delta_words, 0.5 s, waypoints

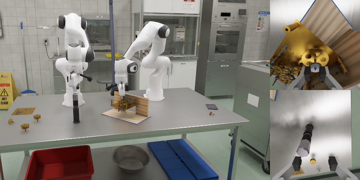R -375 414 1534, 0 100 0, -7 0 -100, 52. L -91 520 1716, 2 100 1, -12 -1 99, 16. Camera 663, 0 26 96, 100 -2 0

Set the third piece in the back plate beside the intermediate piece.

R right 0 L up 10 tipaway 0 close 5
